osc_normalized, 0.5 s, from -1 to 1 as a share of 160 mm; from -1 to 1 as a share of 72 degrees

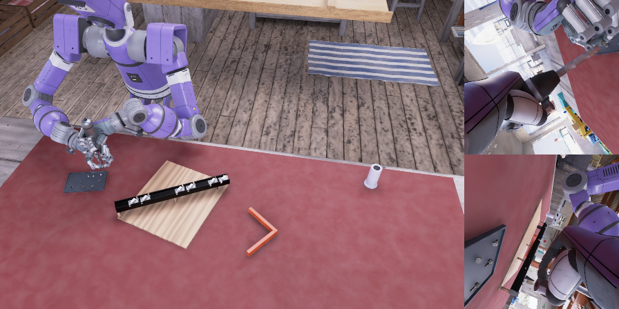R 484 42 80, 79 56 -26, -58 81 0, 0, tips 17 39 106, 19 51 108, 7 45 64, -10 42 57. L 552 38 221, 95 -19 -26, 22 97 10, 0, tips 37 -65 102, 20 -35 72, 5 -34 71, -9 -30 67. Base. Camera 1317 710 1082, -70 -15 -70, -21 98 -1

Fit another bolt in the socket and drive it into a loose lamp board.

[0.000, 0.000, 0.000, 0.000, 0.000, 0.000, 1.00, -0.002, 0.000, 0.006, 0.000, 0.000, 0.000, 0.000, 0.000, 0.000, 0.000, 0.000, 0.000, -0.016, -0.031, -0.021, -0.010, 0.022, 0.011, 1.00, 0.000, 0.000, 0.000, 0.000, 0.000, 0.000, 0.000, 0.000, 0.000, 0.006, 0.000, 0.003, 0.000, 0.000, 0.000]
